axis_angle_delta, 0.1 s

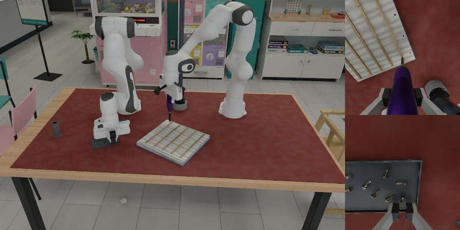R 446 -362 23, 0 0 -100, -37 93 0, 11. L 256 -47 197, 2 -3 -100, -81 -58 1, 35. Camera 1731 66 973, -86 -6 -51, -7 100 0

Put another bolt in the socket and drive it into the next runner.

right position: 0.0 0.0 -0.5; rotation: 0.00 -0.08 -1.00 0.6
left position: 0.0 0.0 -0.1; rotation: -0.95 -0.23 0.19 0.1; gripper: 2.6
